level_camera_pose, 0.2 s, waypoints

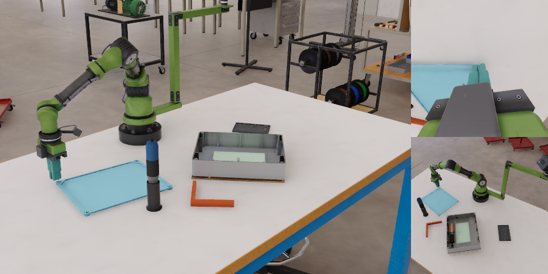R -484 762 1485, 0 100 0, -71 0 70, 5. Camera 803, 0 39 92, 100 0 0
R379691621500600500429500570005

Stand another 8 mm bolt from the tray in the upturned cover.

R379691622500600501429499570005
